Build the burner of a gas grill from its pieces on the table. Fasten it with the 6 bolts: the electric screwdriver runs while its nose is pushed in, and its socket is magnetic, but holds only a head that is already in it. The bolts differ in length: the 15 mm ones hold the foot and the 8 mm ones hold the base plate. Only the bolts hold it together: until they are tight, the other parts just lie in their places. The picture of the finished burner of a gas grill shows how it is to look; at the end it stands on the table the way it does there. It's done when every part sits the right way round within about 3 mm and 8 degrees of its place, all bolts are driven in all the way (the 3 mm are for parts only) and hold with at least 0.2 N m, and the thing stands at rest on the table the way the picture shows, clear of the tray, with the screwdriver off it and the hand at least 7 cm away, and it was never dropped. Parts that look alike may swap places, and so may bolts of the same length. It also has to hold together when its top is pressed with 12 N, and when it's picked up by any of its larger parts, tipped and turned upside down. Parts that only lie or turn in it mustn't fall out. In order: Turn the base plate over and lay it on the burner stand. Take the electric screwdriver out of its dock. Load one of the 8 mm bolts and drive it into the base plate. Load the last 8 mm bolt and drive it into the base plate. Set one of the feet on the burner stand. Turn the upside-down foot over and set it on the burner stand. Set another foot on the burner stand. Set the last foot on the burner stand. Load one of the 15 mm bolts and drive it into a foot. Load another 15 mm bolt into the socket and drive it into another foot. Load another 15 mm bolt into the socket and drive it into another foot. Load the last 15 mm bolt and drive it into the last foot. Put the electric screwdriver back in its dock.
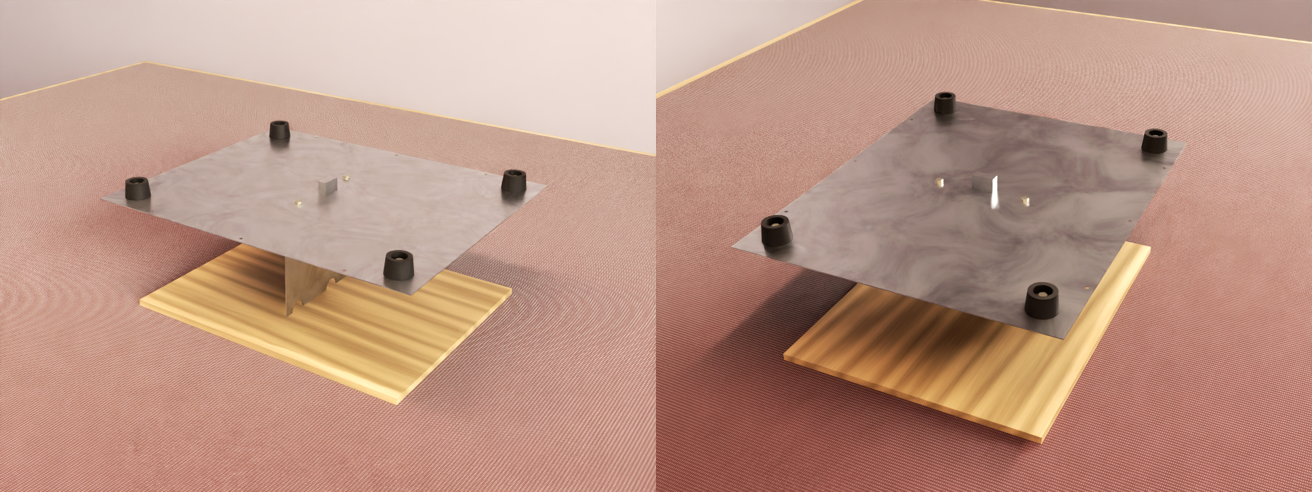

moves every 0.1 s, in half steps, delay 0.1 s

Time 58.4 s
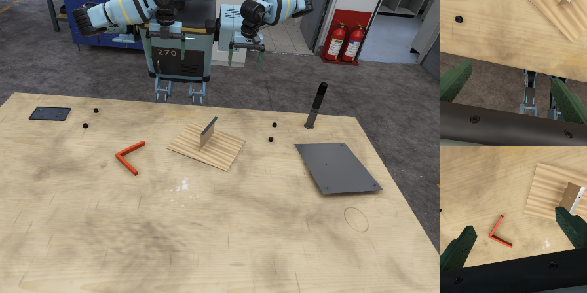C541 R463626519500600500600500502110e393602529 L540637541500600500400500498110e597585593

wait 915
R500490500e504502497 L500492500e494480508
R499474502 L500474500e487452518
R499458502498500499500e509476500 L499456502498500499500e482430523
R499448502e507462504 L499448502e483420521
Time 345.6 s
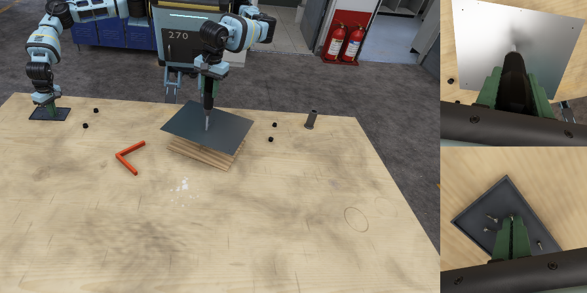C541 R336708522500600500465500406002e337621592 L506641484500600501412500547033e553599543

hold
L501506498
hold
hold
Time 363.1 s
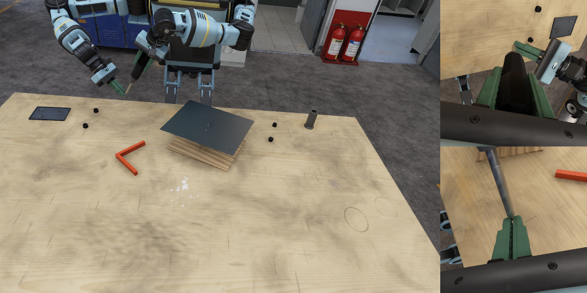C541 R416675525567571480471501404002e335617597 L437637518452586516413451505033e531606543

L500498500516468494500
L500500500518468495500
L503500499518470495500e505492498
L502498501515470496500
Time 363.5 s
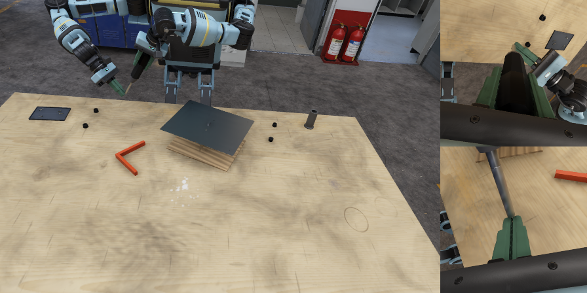C541 R416675525567571480471500404001e335617597 L437637518452586516413455482033e531606543

L502498501516468494500
L500494500516468494500
L500500500516470494500
L500500500516470494500
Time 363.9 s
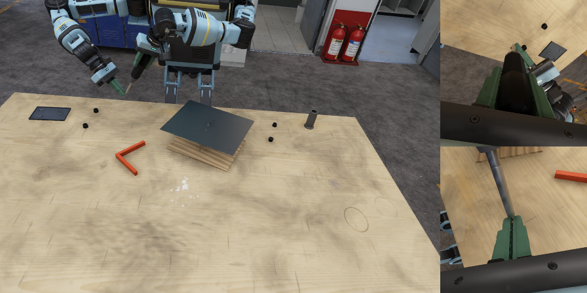C541 R416675525567571480471500404001e335618597 L438637518451586516418462457033e532604542

L502498501513474495500
L502498501
hold
L500498500500500500500
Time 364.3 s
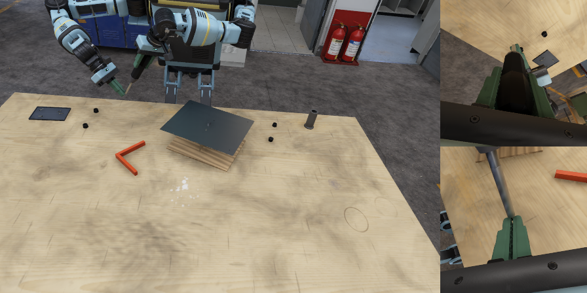C541 R416675525567571480471500404002e335618597 L438637519451586515426469440033e533604542

hold
L500498500
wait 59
R500502500500500500515
R500502500500500500508
hold
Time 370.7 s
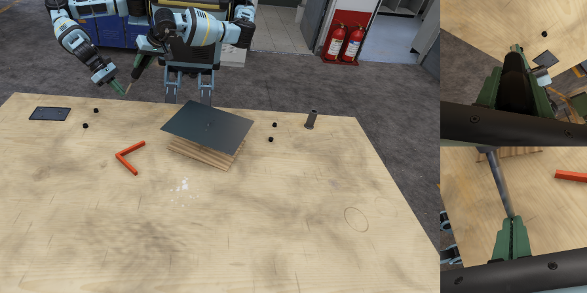C541 R416676525567571480471500404013e335618597 L438637519452586515426469440033e532604542

hold
R499498502 L502496501
R496496503 L503492499
R492492503 L508486497
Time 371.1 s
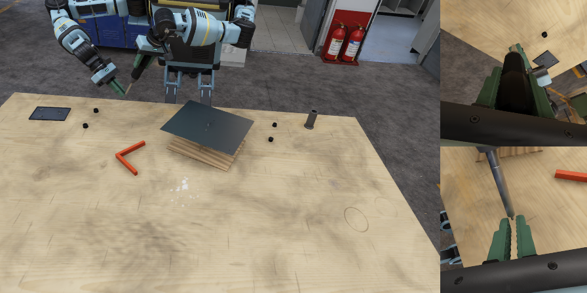C541 R416675525567571480471500404009e335618597 L438637519452586515426469440033e533604542

R484486506501500503500 L519480494500504500500
R473482509501500507511 L532478489496508498500
R461480512504500515500 L546476483494514495500
R455482516507500521500 L559478480492520494500
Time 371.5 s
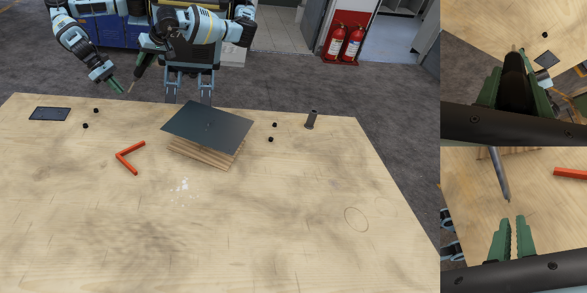C541 R412673526566573480471500404013e334616600 L441634517453587516424469443033e535603542

R450488516509500527500 L568482475491526491500e524480501
R446494514509500531500e497484505 L574488472489530490500
R444494515510500534500 L576490472487530489500
R443494517511500537500 L576490477487530489500
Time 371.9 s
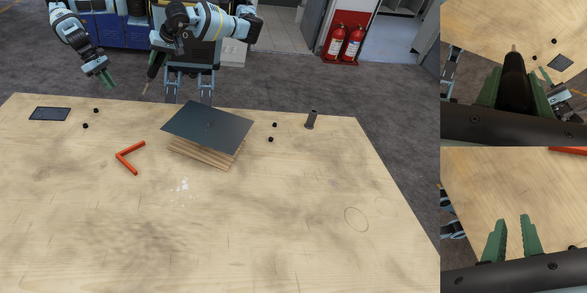C541 R400670530548587485471500404020e333612603 L458631511463591517412472463033e541598543

R445498518511500537500 L577494480488530488500
R446496516512500535500 L575492479487532489500
R445494518512500535500 L576494481487532489500
R446494516510500534500 L577494484489530490500
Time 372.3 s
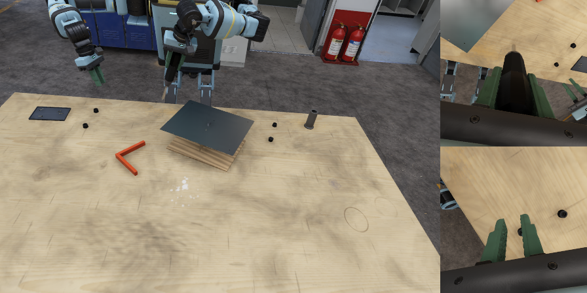C541 R389669533527596492471500404020e333611602 L472630507474595516404476484033e546597543

R453494515509500531500 L576494486488530488500e537484507
R461496512507500526500 L576494486488532488500
R474498507506500516500e503494495 L578494487488532488500
R485498504503500508500 L577494488487530489500
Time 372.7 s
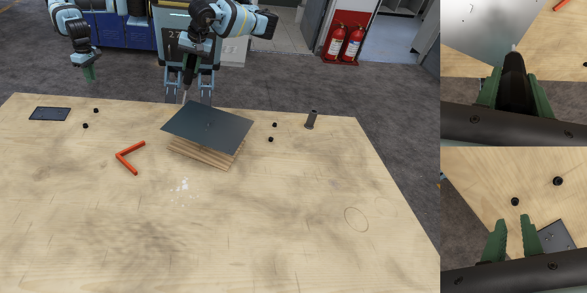C541 R379668536504600498470500404020e333612601 L489629504486598512402485509033e554595544

R494500504502500505500 L577498488489530490500
R498504504 L575508492492528489500
L563502493491524491500
L549508495492520494500
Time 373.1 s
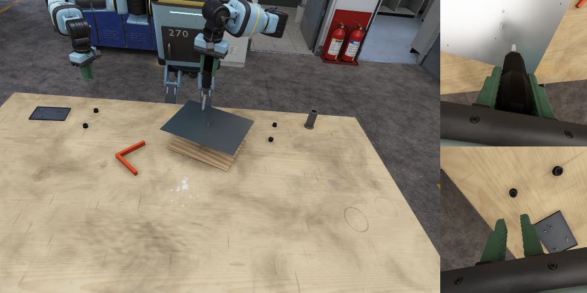C541 R377668536500600500470500404020e333610600 L507629501497600505406495534033e567593548

L530516497495512496500
L517518497497506496500
R500500500 L507512499
L502506501
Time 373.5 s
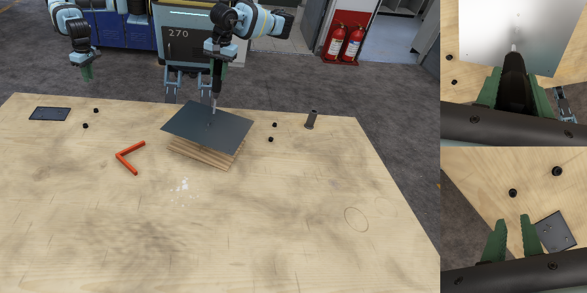C541 R377668537500600500470500404020e333610600 L513633500500600501409499542033e570595549

L500502500
hold
hold
hold
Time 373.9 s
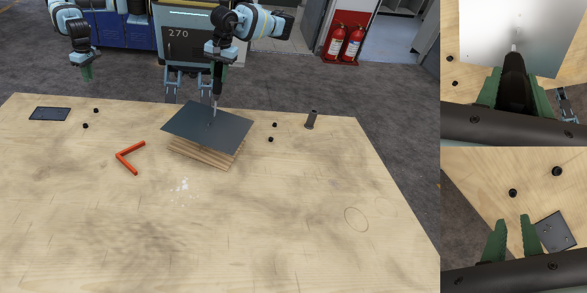C541 R377668536500600500470500404020e333610600 L513634500500600501409500542033e570596549

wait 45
L500504500
L500514500
L502516501
L502512501
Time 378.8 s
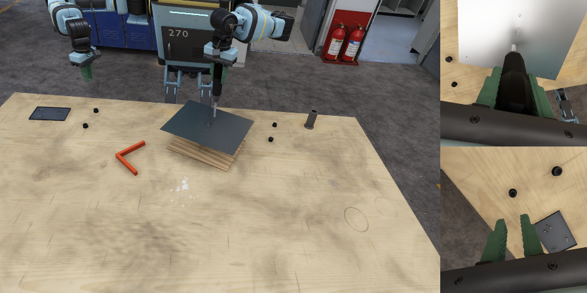C541 R377668537500600500470500404020e333610600 L513636500500600501409500542033e570597549

L500506500
L500504500
L500502500
L500502500
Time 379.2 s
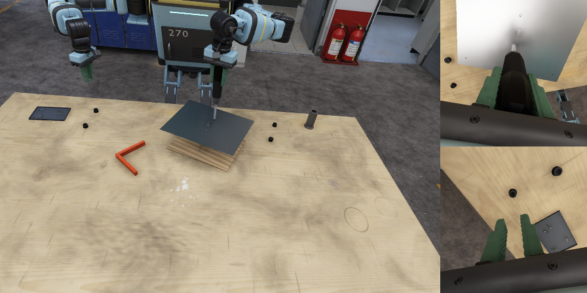C541 R377668537500600500470500404020e333610600 L513638500500600501409500542033e571598549

hold
hold
L499498502
L499500502
hold
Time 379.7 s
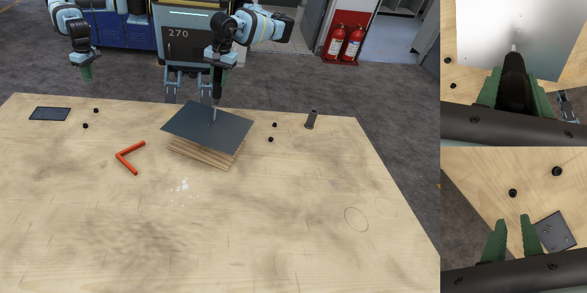C541 R377668537500600500470500404020e333610600 L513639500500600501409500542033e571599549

L502500501
hold
L500498500
hold
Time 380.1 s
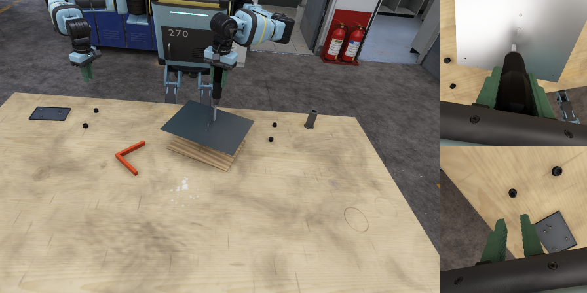C541 R377668537500600500470500404020e333610600 L513639500500600501409500542033e571599549

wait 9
L499498502
L499500502
hold
L500500500
hold
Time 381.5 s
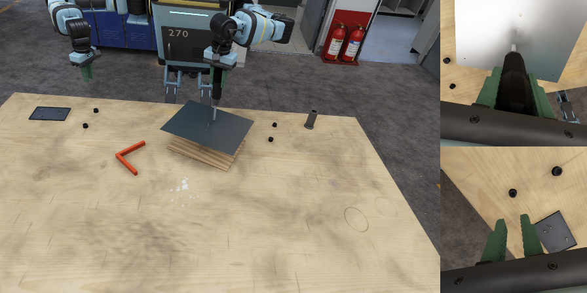C541 R377668537500600500470500404020e333610600 L513640500500600501409500542033e571599549

L500500500
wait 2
L500500500
L500502500
L500504500
L500506500
L500508500
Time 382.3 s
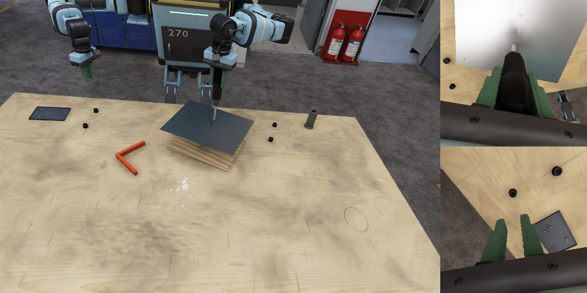C541 R377668537500600500470500404020e333610600 L513640500500600501409500542033e571599549

hold
hold
hold
L502506501
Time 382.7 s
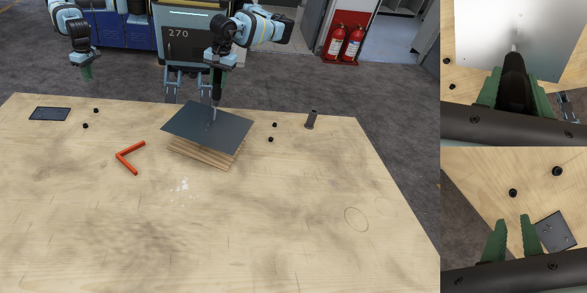C541 R377668537500600500470500404020e333610600 L513641500500600501409500542033e571600549

hold
L499506502
hold
L498506499
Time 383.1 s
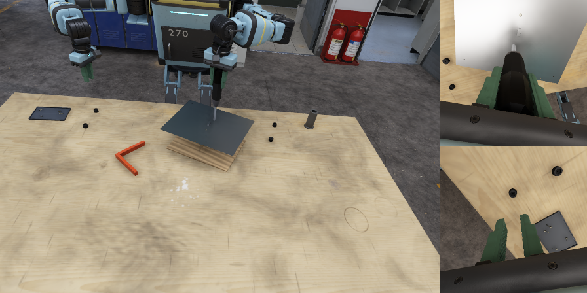C541 R377668537500600500470500404020e333610600 L513641501500600501409500542033e571600549

hold
L501504498
L503504499
hold
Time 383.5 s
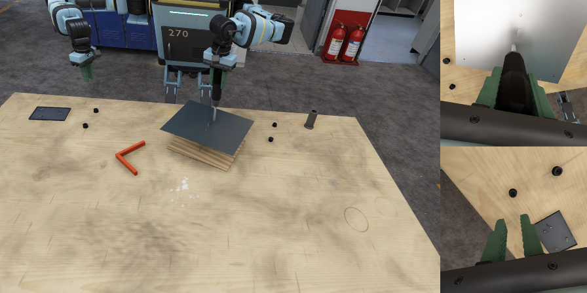C541 R377668537500600500470500404020e333610600 L513641500500600501409500542033e571600549

L502506501
L501506503
L499506502
hold
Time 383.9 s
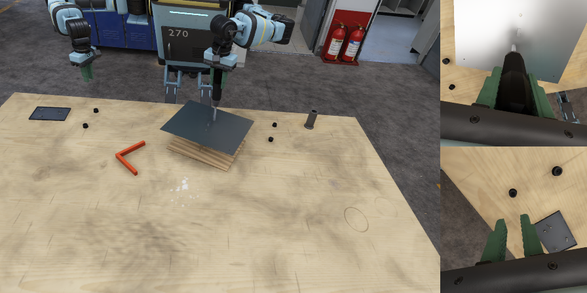C541 R377668537500600500470500404020e333610600 L513641501500600501409500542033e572600549

L498506499
hold
L500506500
hold
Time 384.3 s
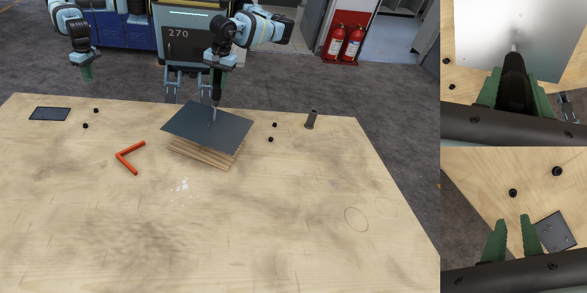C541 R377668537500600500470500404020e333610600 L513641500500600501409500542033e571600549

hold
hold
L500506500
hold
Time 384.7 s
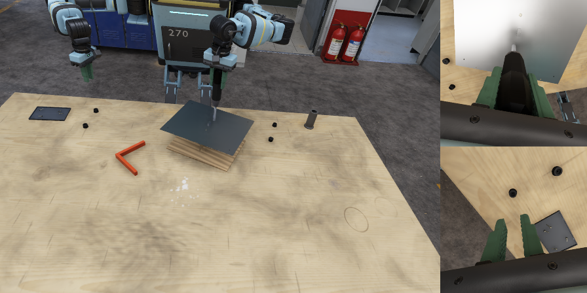C541 R377668537500600500470500404020e333610600 L513641500500600501409500542033e571600549

hold
hold
hold
L500506500500502500500
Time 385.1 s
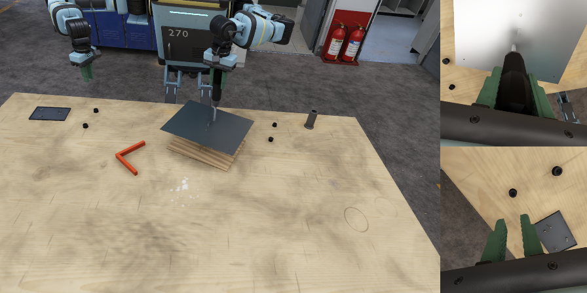C541 R377668537500600500470500404020e333610600 L513641500500600501409500541033e571600549

hold
hold
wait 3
L500504500
L500500500500498500500
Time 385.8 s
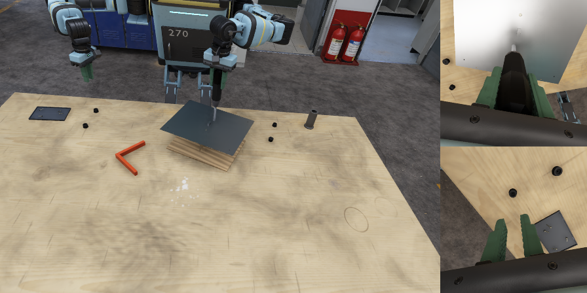C541 R377668537500600500470500404020e333610600 L513641500500600501409500542033e571600549

L500496500500496500500
L500494500
L500492500
L500486500
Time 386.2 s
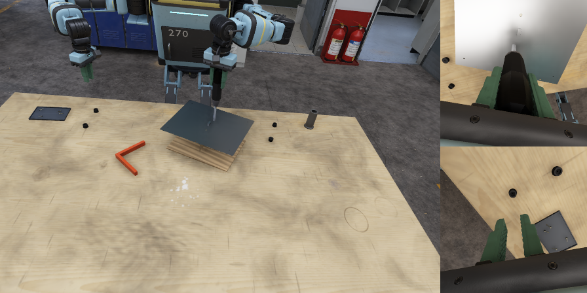C541 R377668536500600500470500404020e333611600 L513641500500600501409500541033e571600549

L500484500
L500488500
hold
hold
